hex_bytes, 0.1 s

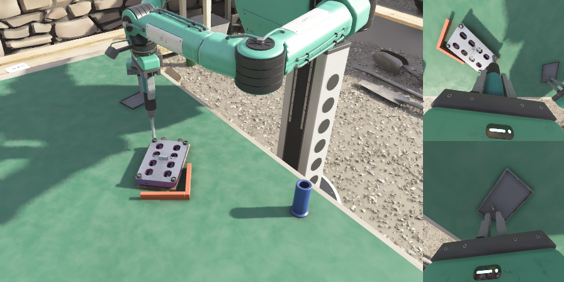R -249 734 1321, 0 100 0, -100 0 -9, 12. L -177 560 993, 1 100 0, -43 0 90, 34. Base. Camera 1527, 0 59 80, 100 0 0

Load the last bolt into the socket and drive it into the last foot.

800800800800800800E348018017E1800800800C7A800800800
